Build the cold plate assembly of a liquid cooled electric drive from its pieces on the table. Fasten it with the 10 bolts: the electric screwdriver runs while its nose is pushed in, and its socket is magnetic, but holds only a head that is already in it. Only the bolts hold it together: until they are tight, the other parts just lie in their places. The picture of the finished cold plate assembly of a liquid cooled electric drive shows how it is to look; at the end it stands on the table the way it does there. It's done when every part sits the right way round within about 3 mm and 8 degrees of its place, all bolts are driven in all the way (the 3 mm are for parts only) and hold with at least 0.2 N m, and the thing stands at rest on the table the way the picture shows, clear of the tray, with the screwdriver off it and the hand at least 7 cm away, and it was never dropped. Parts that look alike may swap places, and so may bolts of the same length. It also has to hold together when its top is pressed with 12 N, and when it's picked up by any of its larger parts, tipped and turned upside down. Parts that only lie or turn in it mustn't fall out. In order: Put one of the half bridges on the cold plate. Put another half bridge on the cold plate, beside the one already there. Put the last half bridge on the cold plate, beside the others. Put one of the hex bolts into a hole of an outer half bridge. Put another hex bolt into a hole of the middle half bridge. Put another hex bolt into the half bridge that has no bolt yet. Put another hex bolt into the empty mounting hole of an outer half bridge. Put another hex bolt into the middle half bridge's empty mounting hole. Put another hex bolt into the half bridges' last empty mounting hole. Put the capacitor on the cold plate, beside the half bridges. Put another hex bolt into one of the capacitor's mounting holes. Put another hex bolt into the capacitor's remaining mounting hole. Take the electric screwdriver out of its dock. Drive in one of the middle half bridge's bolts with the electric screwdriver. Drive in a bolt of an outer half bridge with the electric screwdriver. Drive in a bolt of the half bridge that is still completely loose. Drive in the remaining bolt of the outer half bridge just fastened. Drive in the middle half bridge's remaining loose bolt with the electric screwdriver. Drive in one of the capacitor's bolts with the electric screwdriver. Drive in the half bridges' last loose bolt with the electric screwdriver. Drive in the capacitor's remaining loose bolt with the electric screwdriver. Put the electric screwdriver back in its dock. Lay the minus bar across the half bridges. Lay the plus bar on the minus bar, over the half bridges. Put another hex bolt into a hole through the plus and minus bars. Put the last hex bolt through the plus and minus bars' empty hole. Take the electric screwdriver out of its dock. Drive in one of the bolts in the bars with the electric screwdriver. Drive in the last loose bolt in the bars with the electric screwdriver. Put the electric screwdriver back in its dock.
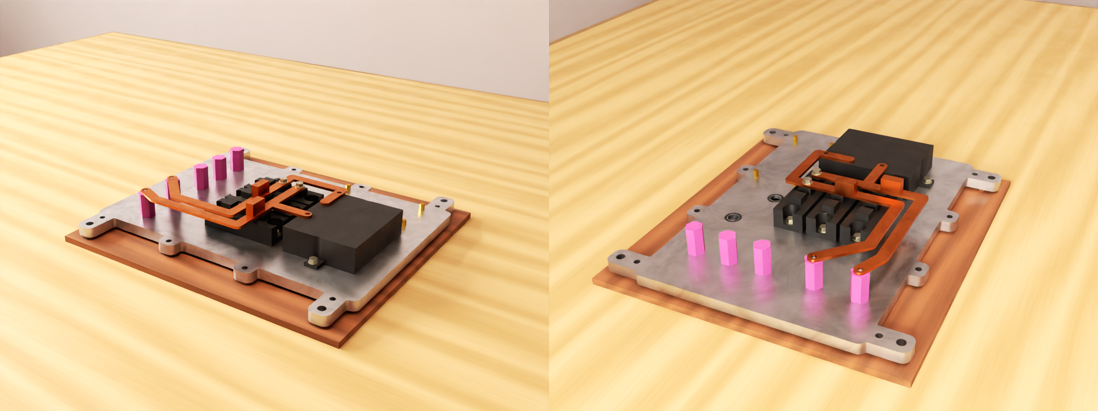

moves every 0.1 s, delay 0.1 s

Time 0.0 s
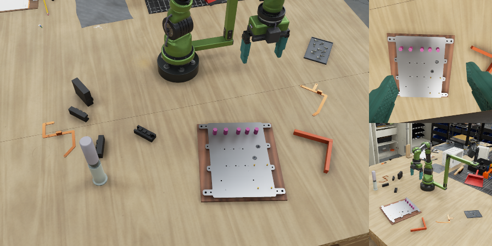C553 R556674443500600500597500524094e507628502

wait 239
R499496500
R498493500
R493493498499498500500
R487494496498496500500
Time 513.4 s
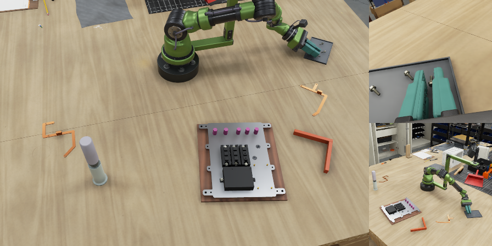C553 R642753536584540463459500409010e567677507

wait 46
R500499500
R500496499
R499491498
R496484494501500502500
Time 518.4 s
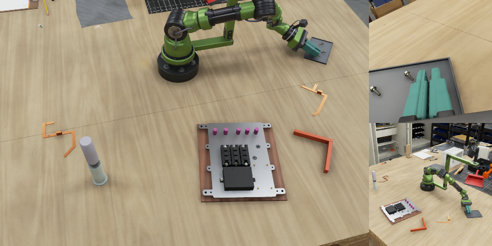C553 R642751536584540463459500409007e566675507

R493478489502500504500
R490472480503500507500
R487469473504500510500e473470465
R483469467506500513500
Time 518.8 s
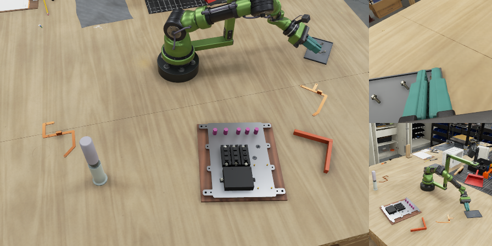C553 R638741529580548465460500409007e558664496

R480471462507501515500
R478473460508502518500e459475465
R478476460509505519500
R477478460510511520500
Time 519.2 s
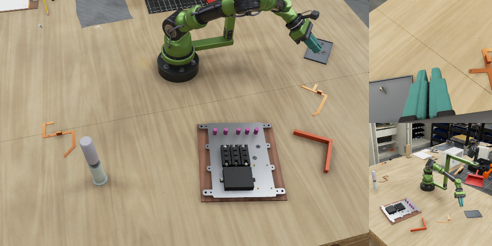C553 R631731515568566469458500409007e545654484

R477480460511517520500e478492486
R476483462513523518500
R476487464514529516500
R477488467514533514500
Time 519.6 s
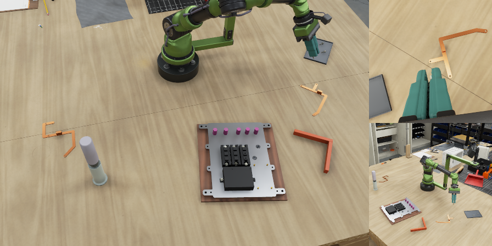C553 R619721497536589470434501425007e533649477

R478489470514535512500e497502495
R480491471514536509500
R482492473513537506500
R484493474512538503500
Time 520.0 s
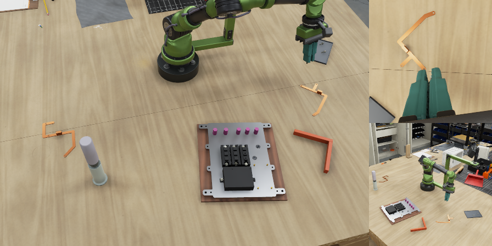C553 R611717485510597478408501461007e532650475

R486493475511538501500e492503489
R487494475509538500500
R487495475507538499500
R487496475505539499500
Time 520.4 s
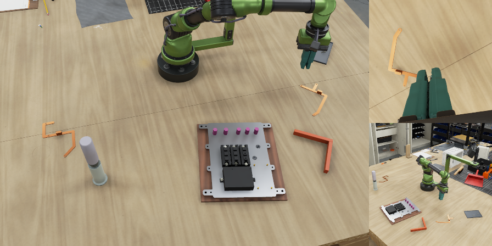C553 R604714475499600492402500517007e528651471

R488497476504539499500e487500492
R489498477502539498500
R489498477502540498500
R489499476501540499500e488499495
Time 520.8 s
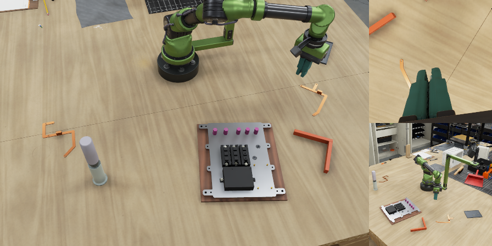C553 R599713464499600499428500569007e522650468

R489500475501539499500
R488500476501539499500
R488500476500540499500
R489501476500540499500
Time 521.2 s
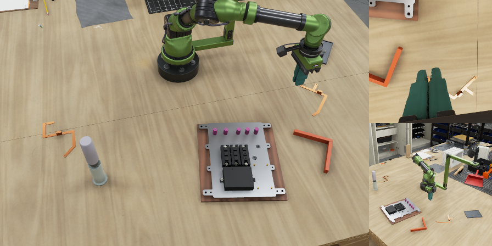C553 R594712454501600500479500598007e517649466

R490502476500540499500e492500497
R490502477499540498500
R489503477499540498500
R489504477499539498500
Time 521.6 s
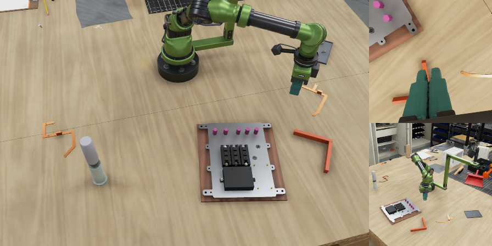C553 R589713443503600498544500590007e512648466

R489505476499539498500e494501498
R489506475499540499500
R488507474498540499500
R488508475497540499500
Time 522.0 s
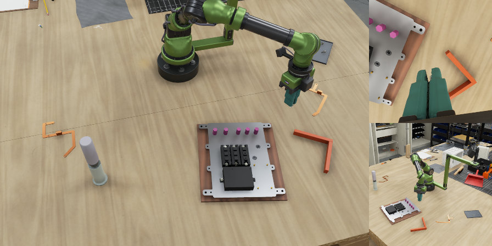C553 R584716432503600495587500549007e511648465

R488508475497540499500
R487509474497539499500e501505495
R486511473497539500500
R486512472497540500500
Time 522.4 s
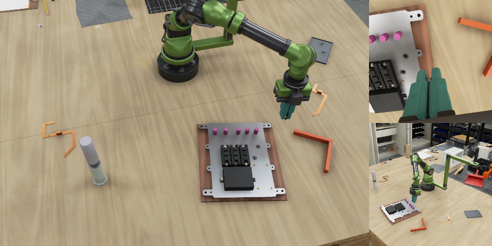C553 R578719421499599489600500493007e512650464

R486512472497540501500
R484514471497540501500
R484515470497539502500
R483518469498539502500e511523485
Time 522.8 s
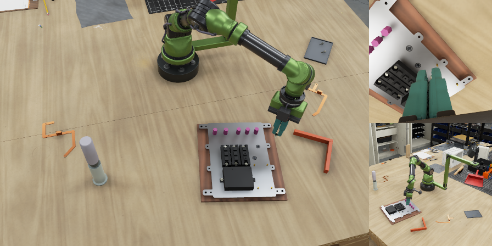C553 R572725409491599488578500438007e516655460

R483521468498538502500
R482526467498537503500
R483527468499534503500
R485527472499528502500
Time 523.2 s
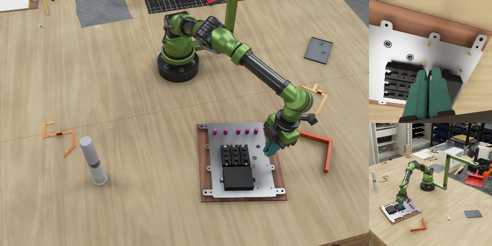C553 R565733397482598493539500408007e521665455

R488525478499521501500
R492522486499514501500
R495517492499508501500
R499511496
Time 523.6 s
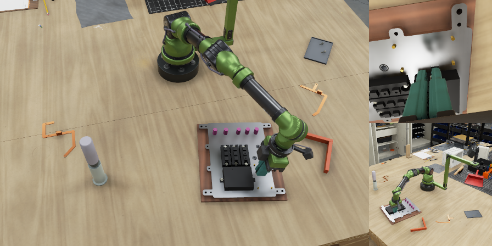C553 R560744387478598499506500400007e526681450

R500506498
R500502500500500500500
R500501500
hold
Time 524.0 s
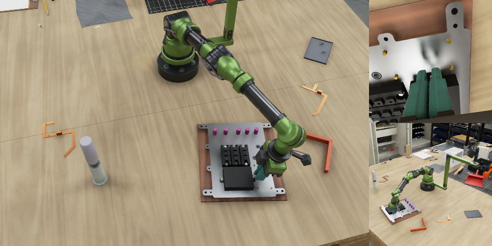C553 R560747386478598499503500400007e527683450

hold
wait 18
R499500500
R498500499
hold
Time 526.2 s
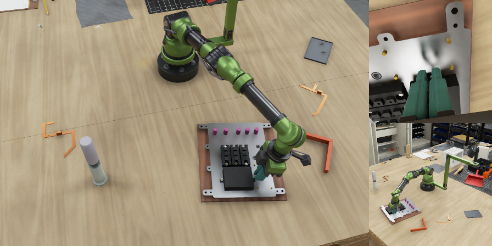C553 R559747386478598499503500400007e527684450

R499502499
hold
R500502500
R500502500
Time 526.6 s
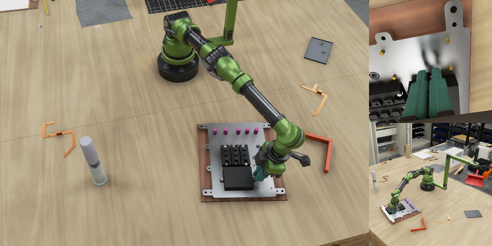C553 R559748386478598499503500400007e527684450

R500502500
hold
hold
hold
hold
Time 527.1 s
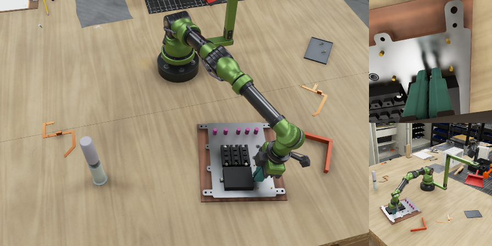C553 R559748386478598499503500400007e527684450

hold
hold
hold
R500501500
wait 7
R500501500
R500502500
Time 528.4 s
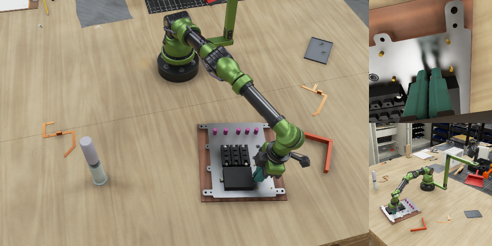C553 R559749386478598499503500400007e527684450

R500503500
R500503500
R500502500
R500502500
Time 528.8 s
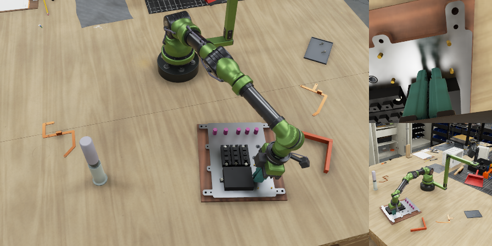C553 R559750386478598499503500400007e527685449

R500501500
hold
hold
hold
hold
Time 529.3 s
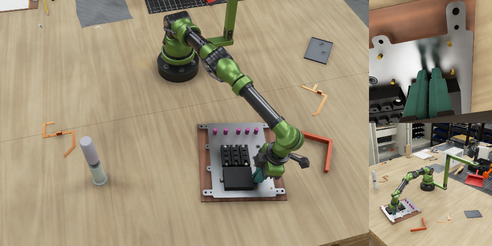C553 R559750386478598499503500400007e527685449

R500500500500500500514
R500500500500500500506
hold
hold
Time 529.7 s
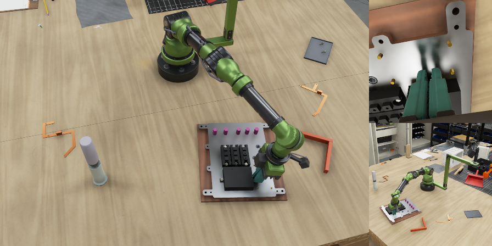C553 R559750386478598499503500400007e527685449

hold
hold
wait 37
R500499500
R500496499
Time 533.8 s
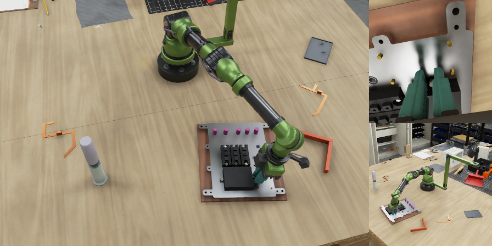C553 R559750386478598499503500400013e527685449

R499491499
R494485500500500499500
R488478500500500499505
R481473500500500498500
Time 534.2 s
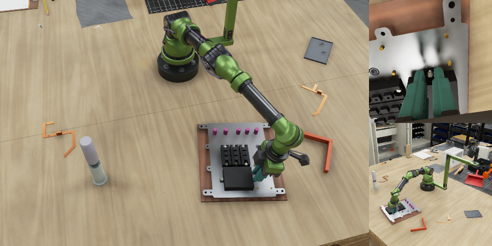C553 R557745385479598499503499400013e526682450

R474469501501500497518e470468501
R466467501501499496500
R460468502500499496540
R457471502500500496500
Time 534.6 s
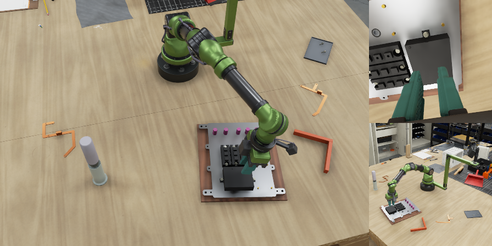C553 R545732386483599499504500400030e514669451

R456473501501500496539
R455475500501499495500
R453477500501499495524
R452479501500499495500e467484512
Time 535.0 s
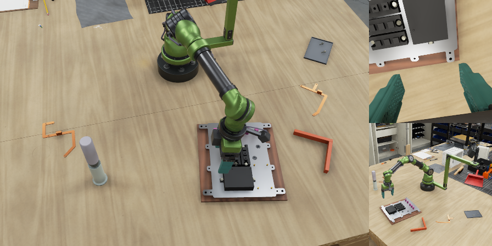C553 R523719386491600499505500400090e495654457

R452481503500500495505
R451484503501500495500
R450487503501499495500
R448490502501499495500
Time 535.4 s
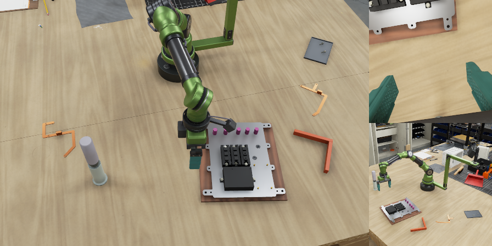C553 R502712388499600500506500400094e482649463

R447493501501499495500e473501507
R448495501500500495500
R449498502500500495500
R449499501501499495500
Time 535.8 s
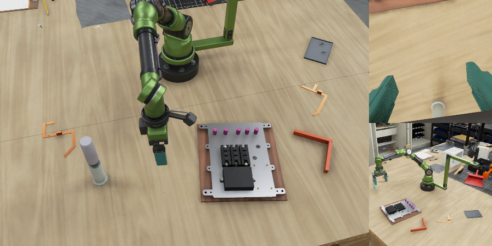C553 R482710388506600500506499400094e474649465

R449501501501499495500
R450505501500499496500
R451509500500500496500e477519496
R454510499501500497500
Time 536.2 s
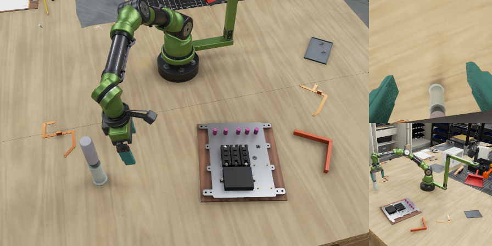C553 R461711389513599501508500400094e465653466

R458510499501500498500
R465509500500500498500
R472507500
R481505500
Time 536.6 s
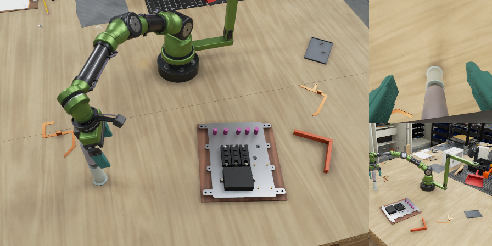C553 R443715389518598501508500400094e457664462

R489504499
hold
R499500500
hold
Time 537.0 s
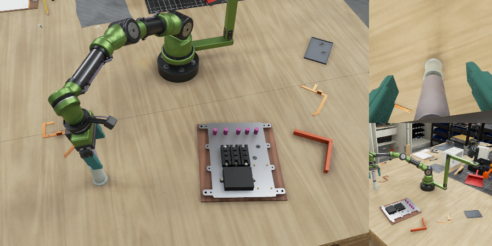C553 R440716388518598501508500400094e456667460

hold
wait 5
R500501500500500500493
R497502500
R494505499500500500475
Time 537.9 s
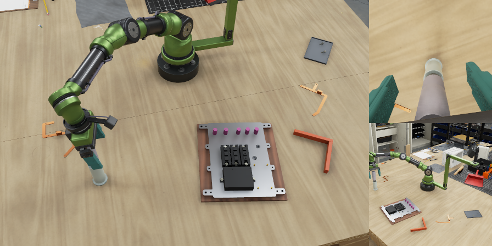C553 R439717388517598501508500400092e456667461

R490509499
R488511500500499500485
R489509500
R493506500
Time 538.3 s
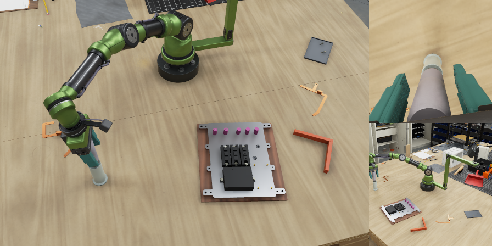C553 R435720388518598501509500400062e455670459

R497503500
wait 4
R500500500500500500460
R500500500500500500460
R500500500500500500460
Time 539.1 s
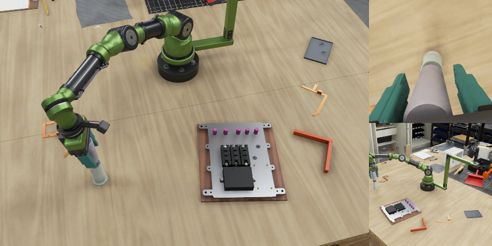C553 R434721388517598501508500400062e455671459

hold
R500500500500500500460
R500500500500500500490
R500500500500500500490
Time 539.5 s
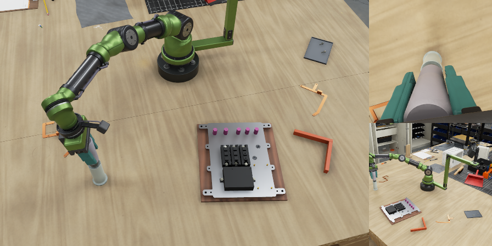C553 R434721388517598501508500400040e455671459

R500500500500500500490
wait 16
R500498500
R500493500
R501484500500500501500
R502474501
R502469501499500502500
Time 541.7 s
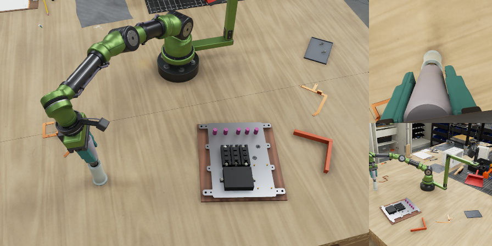C553 R434715388517599501508500400040e457671458

R503470501499500504500
R506471502499500505500
R508472503498500506500
R509474502498500506500
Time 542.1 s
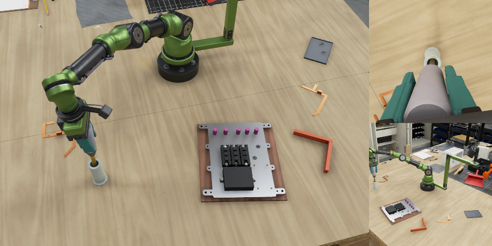C553 R437703389509600499508498400040e460665459

R507479501498500505500
R505487501499500503500
R502493501
R501497501500500501500
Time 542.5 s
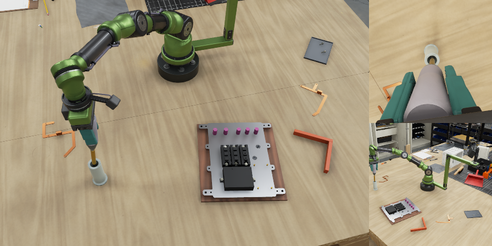C553 R439697389505600498509497400040e462660461

R500499500
hold
hold
hold
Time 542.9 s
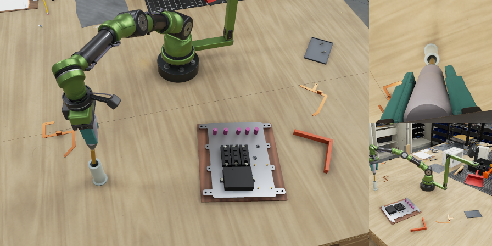C553 R439697389504600498509497400040e463660461

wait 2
R501499501
R504499502
R508499503
R516498505500501500500e499485513
R525497507
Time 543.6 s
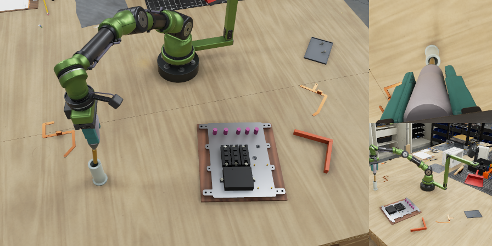C553 R440697390504600498509497400040e463657463

R534496510500502499500
R541496512500504498500
R545496514500505498500
R548495515501506498500
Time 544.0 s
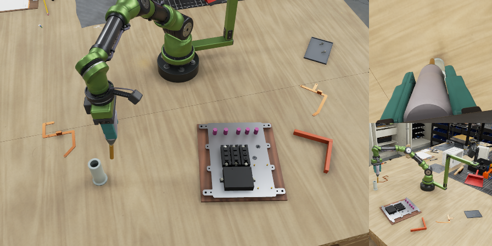C553 R457696395505600497504497400040e467645474

R550495515501507497500
R551496514501507497500
R551498514500507497500e514486515
R551499514500507497500
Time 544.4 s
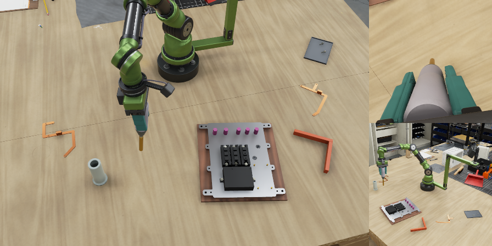C553 R475695400508600498495498400040e472639479

R551500515500507497500
R552501514501507498500
R552503513501507498500
R551504512500507497500
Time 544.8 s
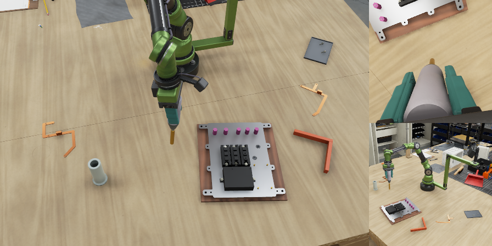C553 R500696407511599497483499401040e481633485

R551505513499507497500e511496505
R549507513500507497500
R545509512500507497500
R539510510500506498500
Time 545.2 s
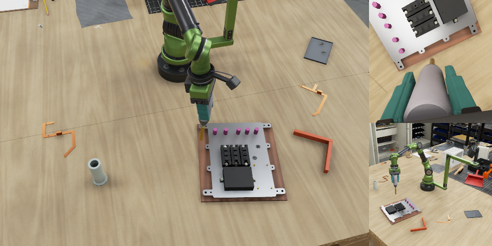C553 R522699412515599495473499404040e486632487

R531509508500504499500
R522508506500503499500
R513507503500502499500
R506505501500501499500
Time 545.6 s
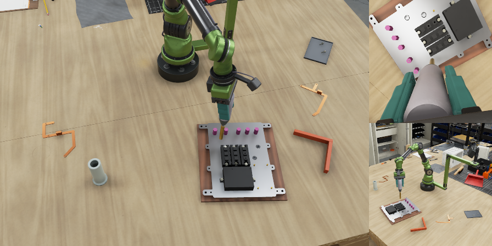C553 R534704415516599494467500406040e489632486

R502502500
hold
hold
hold
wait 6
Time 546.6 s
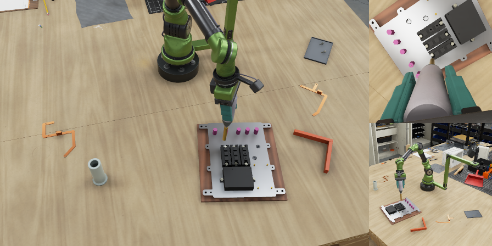C553 R535705415516598494467500406040e489632486

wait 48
R500500500
R500502499
R501506499
R502509499
R503511499
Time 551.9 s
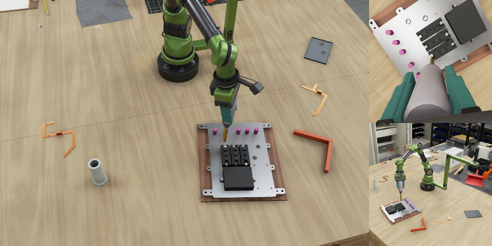C553 R535707415516598494467500406040e489633485

R502512499
R502511499
R501508499
R501505500
